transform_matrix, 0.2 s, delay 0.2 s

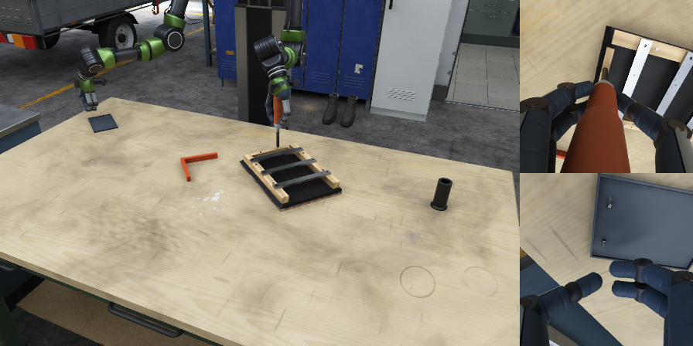R 527 -529 52, 11 -8 -99, 42 91 -3, 7, tips 0 -13 130, 12 12 131, -12 12 131. L 515 315 151, 2 -1 -100, 54 84 0, 19, tips 0 16 144, 12 -21 146, -12 -18 146. Base. Camera 1759 776 764, -78 -33 -53, -39 92 0
right matrix: -0.903 0.417 0.107 0.527 0.411 0.909 -0.078 -0.529 -0.130 -0.026 -0.991 0.052; gripper: 0.007; thumb: 0.000 -0.013 0.130; index: 0.012 0.012 0.131; middle: -0.012 0.012 0.131
left matrix: -0.841 0.540 0.016 0.515 0.540 0.842 -0.014 0.315 -0.021 -0.003 -1.000 0.151; gripper: 0.019; thumb: 0.000 0.016 0.144; index: 0.012 -0.021 0.146; middle: -0.012 -0.018 0.146
base: 0.000 0.000 0.000

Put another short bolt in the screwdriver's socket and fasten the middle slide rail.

right matrix: -0.903 0.417 0.106 0.527 0.411 0.909 -0.078 -0.529 -0.129 -0.027 -0.991 0.052
left matrix: -0.841 0.540 0.015 0.514 0.540 0.841 -0.014 0.314 -0.021 -0.004 -1.000 0.139; gripper: 0.004; thumb: 0.000 -0.003 0.136; index: 0.012 -0.001 0.138; middle: -0.012 -0.004 0.141
